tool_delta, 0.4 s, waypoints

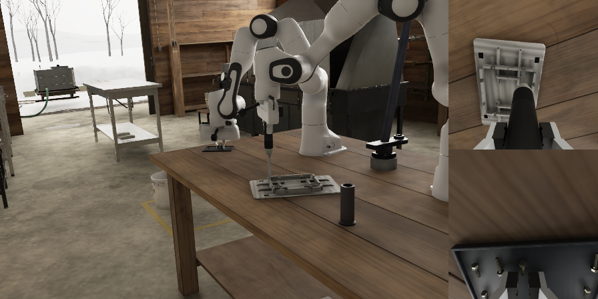R -51 504 2104, 0 100 0, -96 0 26, 10. L 137 310 1511, -3 100 -1, -11 1 99, 32. Camera 523, -2 24 97, 100 6 0

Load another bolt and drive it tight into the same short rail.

R500500503500500500501 L500499503500500500469
